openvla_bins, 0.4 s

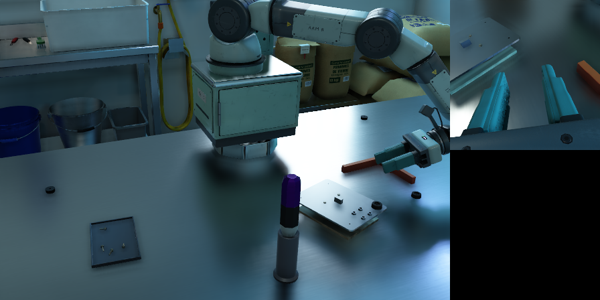R 392 30 1134, -93 36 8, -9 -44 89, 38. Camera 1364, -1 -90 -44

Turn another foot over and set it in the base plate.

149 97 193 128 164 143 103
